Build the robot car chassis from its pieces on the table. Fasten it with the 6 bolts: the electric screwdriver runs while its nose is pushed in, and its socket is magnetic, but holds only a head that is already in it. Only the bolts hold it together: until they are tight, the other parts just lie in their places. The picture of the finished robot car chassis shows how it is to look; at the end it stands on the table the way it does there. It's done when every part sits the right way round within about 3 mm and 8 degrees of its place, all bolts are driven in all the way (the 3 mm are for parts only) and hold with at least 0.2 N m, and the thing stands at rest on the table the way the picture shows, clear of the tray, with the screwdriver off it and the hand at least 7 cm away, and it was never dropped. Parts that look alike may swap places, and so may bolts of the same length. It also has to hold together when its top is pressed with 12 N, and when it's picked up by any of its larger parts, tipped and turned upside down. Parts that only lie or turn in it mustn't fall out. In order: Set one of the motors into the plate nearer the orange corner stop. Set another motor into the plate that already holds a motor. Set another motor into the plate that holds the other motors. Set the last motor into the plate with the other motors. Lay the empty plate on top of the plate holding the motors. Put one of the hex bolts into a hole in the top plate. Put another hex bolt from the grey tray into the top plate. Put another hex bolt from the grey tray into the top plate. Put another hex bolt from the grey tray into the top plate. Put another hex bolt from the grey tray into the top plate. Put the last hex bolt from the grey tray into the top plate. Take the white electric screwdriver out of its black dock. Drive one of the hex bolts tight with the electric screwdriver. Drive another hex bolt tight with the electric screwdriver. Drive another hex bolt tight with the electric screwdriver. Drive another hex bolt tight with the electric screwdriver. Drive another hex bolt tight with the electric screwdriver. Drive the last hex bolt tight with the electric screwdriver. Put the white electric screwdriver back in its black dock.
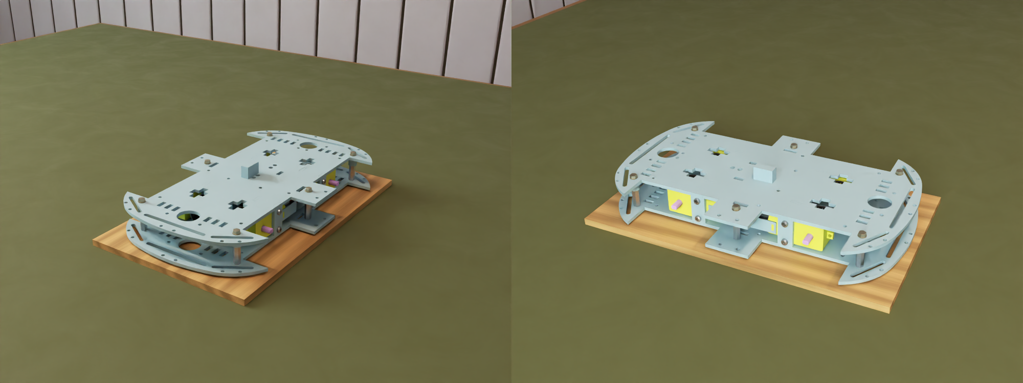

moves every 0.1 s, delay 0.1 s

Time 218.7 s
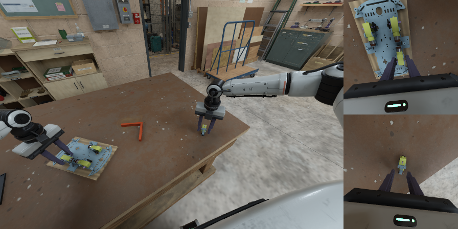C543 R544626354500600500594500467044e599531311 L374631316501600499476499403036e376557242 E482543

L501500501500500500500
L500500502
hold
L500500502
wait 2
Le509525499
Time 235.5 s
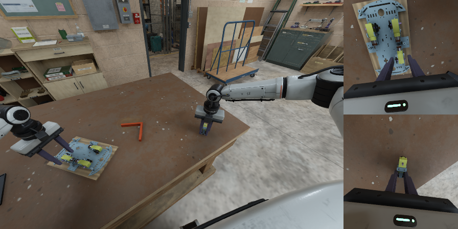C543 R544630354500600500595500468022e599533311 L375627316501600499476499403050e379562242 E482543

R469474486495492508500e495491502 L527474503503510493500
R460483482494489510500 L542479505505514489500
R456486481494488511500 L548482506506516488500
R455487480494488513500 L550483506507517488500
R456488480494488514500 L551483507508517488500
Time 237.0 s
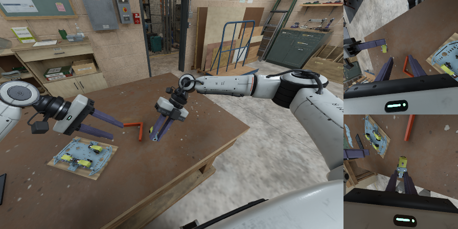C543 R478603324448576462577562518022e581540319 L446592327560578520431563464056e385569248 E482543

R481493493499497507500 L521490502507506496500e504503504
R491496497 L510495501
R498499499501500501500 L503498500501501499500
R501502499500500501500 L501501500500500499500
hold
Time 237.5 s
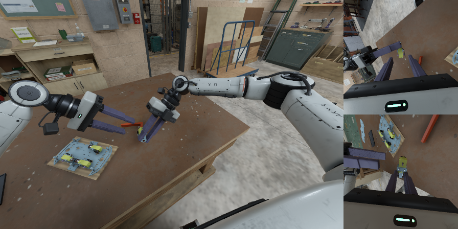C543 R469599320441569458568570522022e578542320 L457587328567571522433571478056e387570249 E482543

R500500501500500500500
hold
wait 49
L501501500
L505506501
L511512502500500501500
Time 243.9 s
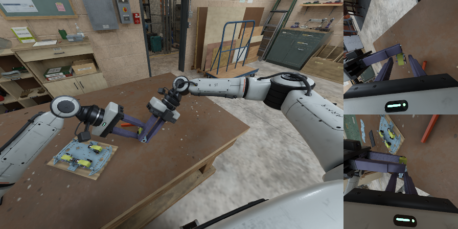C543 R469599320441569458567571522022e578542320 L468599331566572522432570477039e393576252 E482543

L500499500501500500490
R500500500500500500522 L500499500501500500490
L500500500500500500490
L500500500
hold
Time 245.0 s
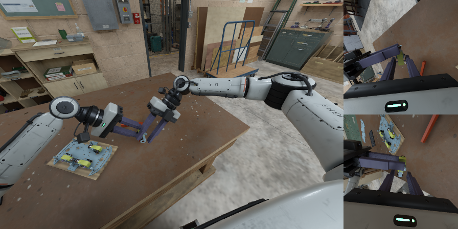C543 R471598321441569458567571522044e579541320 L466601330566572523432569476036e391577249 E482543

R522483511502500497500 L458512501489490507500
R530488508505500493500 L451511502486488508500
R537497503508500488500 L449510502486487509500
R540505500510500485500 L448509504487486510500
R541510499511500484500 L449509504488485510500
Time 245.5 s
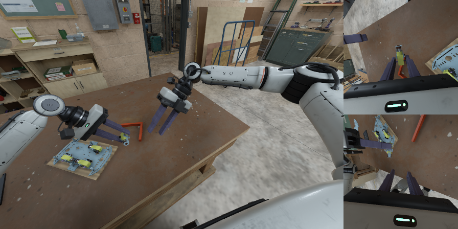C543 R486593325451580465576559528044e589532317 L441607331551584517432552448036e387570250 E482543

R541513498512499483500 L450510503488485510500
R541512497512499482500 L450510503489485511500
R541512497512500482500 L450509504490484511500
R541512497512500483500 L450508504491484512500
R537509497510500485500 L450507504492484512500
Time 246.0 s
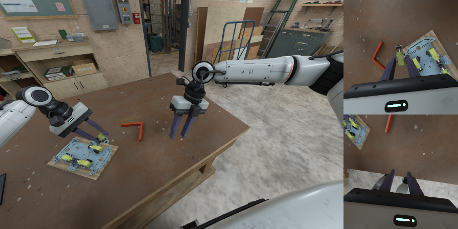C543 R509599324480597486590523538044e595524312 L413613333529595510444525421036e386563253 E482543

R532506498509500486500 L450507504493483512500
R524505498507499489500 L450509505493483512500
R516504498504500493500 L452511504494485512500
R509502499502500496500 L463512503496488509500
L474515502498491507500
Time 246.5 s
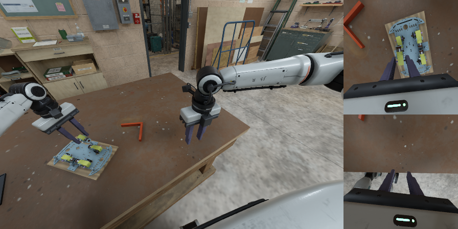C543 R523602323499600500592501539044e597522311 L388617335508600502466505406036e388558258 E482543

L484517502499495505500
L490519502500497503500
L495518502500498502500
L498515501
L499509500
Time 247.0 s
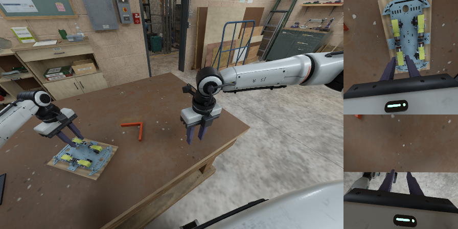C543 R523602323501600500592499539044e596522311 L379627335500600500476500403036e392559261 E482543

hold
L500500500
hold
hold
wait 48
L500503501498499500500
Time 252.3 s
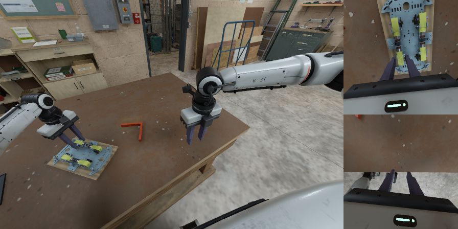C543 R523602323500600500592500540044e596522311 L379629335500600500476500403036e392560261 E482543

L500505502497499500500
L501503502497500500500
L500500501498500501500
L500500500
hold
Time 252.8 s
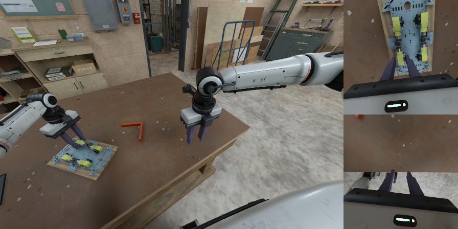C543 R523602323500600500592499540044e596522311 L379630336500600496477496403036e396558266 E482543

L502501499
L503502499
L503502499
L502502499
L500503500
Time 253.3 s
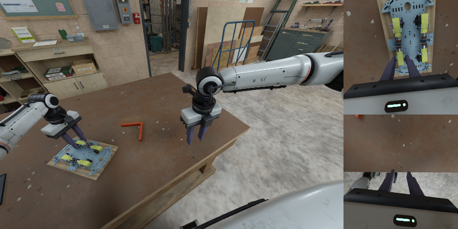C543 R523602323500600500592500540044e596522311 L380631336499600496477496403036e396559265 E482543

L497503500
L496502501
L496502500
L498502499
L500502498
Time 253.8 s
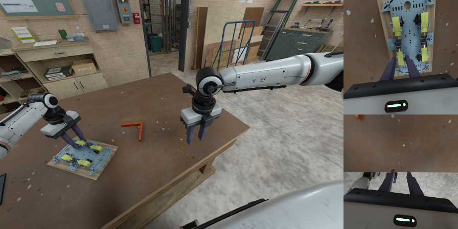C543 R523603323500600500592500540044e596522311 L379631336500600496476496403036e396559266 E482543

L501502497
L501503497501500499500
L500503498502500499500
L499503498502500499500
L500502499
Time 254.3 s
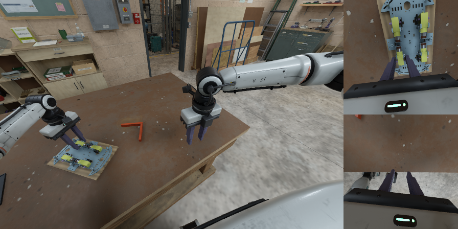C543 R523602323500600500592500540044e596522311 L379631335500600498477499403036e393560262 E482543

L501502500501500500500
L500502501
hold
hold
L499502501500500500500
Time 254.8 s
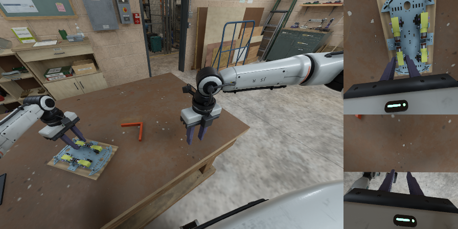C543 R523602323500600500592500539044e596522311 L379631336501600500477500403036e393561262 E482543

hold
hold
Le510515502
R500500500
hold
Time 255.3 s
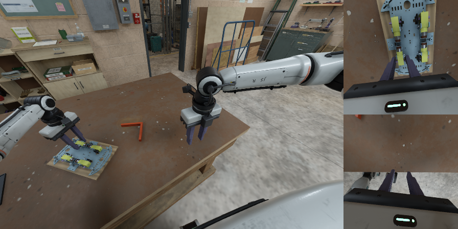C543 R523602323500600500592500540044e596522311 L379632336501600499477500403036e396564263 E482543

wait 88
L500500500500500500515
L500500500500500500514
hold
hold
hold
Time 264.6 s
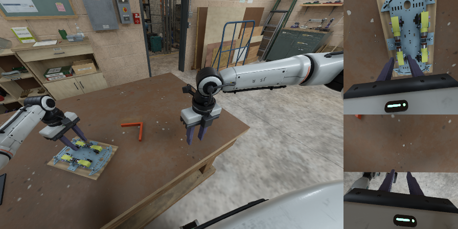C543 R523603323500600500592500540044e596522311 L379632336501600500477500403050e396564263 E482543

hold
L500499500
L500492500
L501482500
L503474497
L505471492
L511474483
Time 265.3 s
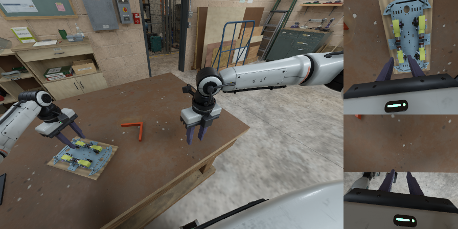C543 R523603323500600500592500540044e596522311 L380623335500600500477500403050e392563260 E482543

L519480472
L525483465e480510470
L527483463e477500469
L529484462e476490470
L530486461499500499500e477484473
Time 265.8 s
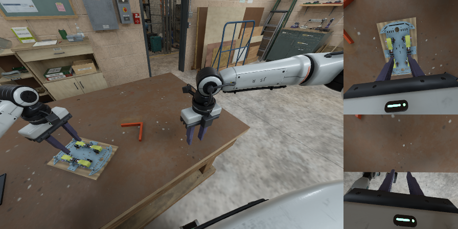C543 R523603323500600500592500540044e596522311 L392611318499600501477501403050e381564244 E482543

L529485463e480480476
L527485465499500499500e483477480
L522488473e488479486
L515492481
L508496490
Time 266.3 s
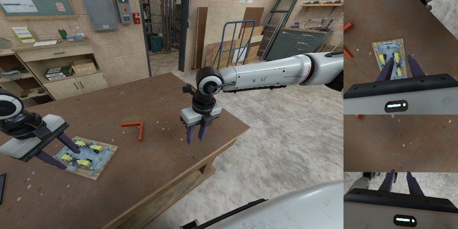C543 R523602323500600500592500539044e596522311 L405604300499600501477501403050e373555234 E482543

hold
L501500499
L501500500
hold
hold
hold
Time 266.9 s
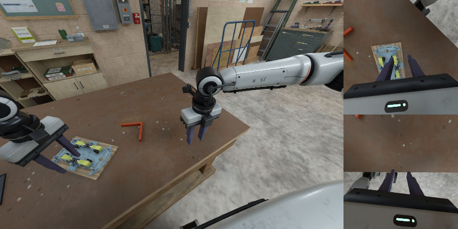C543 R523603323500600500592500540044e596522311 L407603299500600500477500403050e372555234 E482543

hold
L500500501 B500500497
R503500500500501500500 L502500503500501500500 B500500490
R508500499500502500500 L506500507500502500500 B500500482
R512501498500503500500 L509500510500503500500 B500500474
R513501497500503500500 L510500510500503500500 B500500466
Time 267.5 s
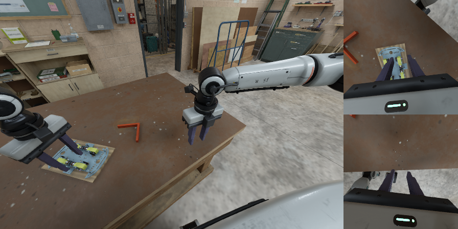C543 R526603322501600500593499537044e599522310 L409603301500600500474500403050e374555237 E482543

R512500497500504500500 L511500510500503500500 B500500459
R512499497500504500500 L511500511500503500500 B500500452
R512500498500503500500 L510500511500503500500 B500500446
R511500498500503500500 L509499510500503501500 B500500440
R510500497500502500500 L509499508500503501500 B500500435
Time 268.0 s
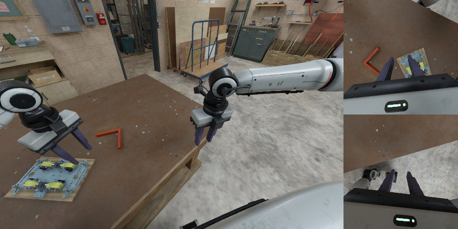C543 R533603321500600500595500531044e606524305 L415603307500600500468500405050e378556245 E482543

R509500497500502500500 L508500507501503500500 B500500431
R508500497500502500500 L507501507501502500500 B500500427
R507500498500502500500 L507500506500502500500 B500500424
R506500498500502500500 L506500505500502500500 B500500421
R505500498 L504500504 B500500420
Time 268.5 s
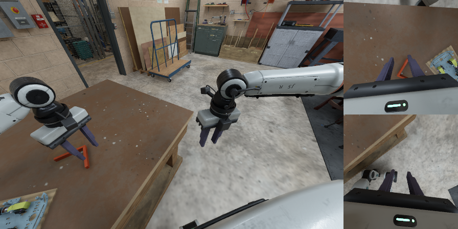C543 R537603319500600500596500527044e610525302 L419603311500600500464500407050e380556249 E482543

R503500499500501500500 L503499502e500496502 B500500420
R502500500 L502499501 B500500420
B500500421
L499500500 B500500422
R498500500e496495503 L498500498 B500500425
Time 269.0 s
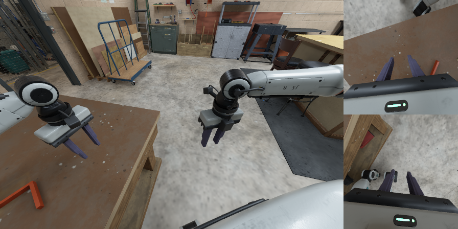C543 R538603319500600500597500526044e611525301 L419603311500600500464500407050e381555250 E482543

R496500501500499499500 L497500497 B500500429
R495500501500498499500 L495501496500499500500 B500500433
R494500502500498500500 L494501495500498500500 B500500438
R493499503500498500500 L494500494500498500500 B500500444
R492500502500498500500 L493500493500498500500 B500500450
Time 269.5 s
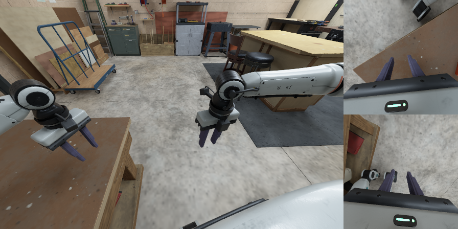C543 R535604320500600500596500529044e608525304 L417604309500600500466500406050e379555247 E482543

R490500502500498500500 L491500492500497500500 B500500456
R490500503500497500500 L491500491501497500500 B500500463
R489500503500497500500 L490500491501497500500 B500500470
R488500502500497500500 L490500490500497500500 B500500478
R487500502500497500500 L490500489499497499500 B500500487
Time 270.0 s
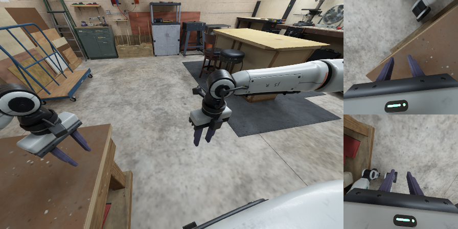C543 R529604321500600500594500534044e602524308 L412604304500600500471500404050e375555240 E482543

R486500503500496500500 L489500488500497500500 B500500495
R487500503500496500500 L489500489500497500500
R490500502 L492500491500497500500
R494500501500499500500 L496500495
L499500498
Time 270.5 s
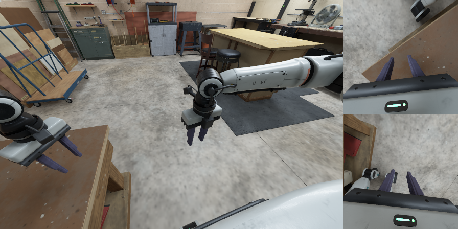C543 R524604322500600500592500539044e597523311 L407604299500600500476500403050e373554234 E482543

hold
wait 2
R499500500 L499500500
L499500500500499500500
R500500500 L500500500500500500500
hold
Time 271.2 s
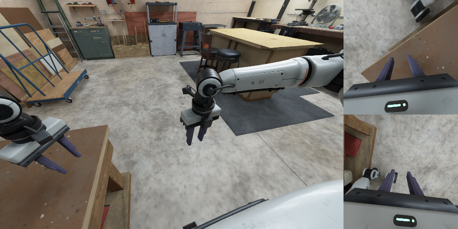C543 R523604322500600500592500539044e596523311 L407604299500600500476500403050e372554234 E482543

hold
B499500500
B495500499
R501500500 L501500500 B490500498
L501499500 B484500498
R502500499 L501499501 B478500497
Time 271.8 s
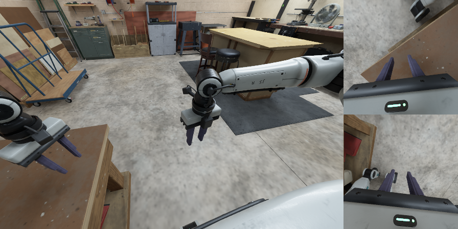C543 R524604322500600500592500539044e597523310 L407604299500600500476500403050e373554233 E482543

L501500501 B472500496
R502499499500501500500 L502500501500501500500 B467500495
B463500495
B458500494
R501500500 L501500501 B453501493
